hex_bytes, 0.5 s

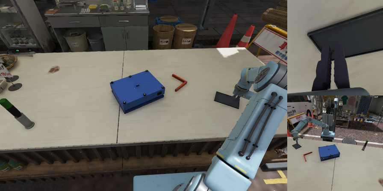R 560 628 576, 7 99 7, -81 2 59, 6. Base. Camera 681, 0 72 70, 100 0 0

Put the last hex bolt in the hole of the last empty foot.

7D07FB6CF80390E80BFF6800800800
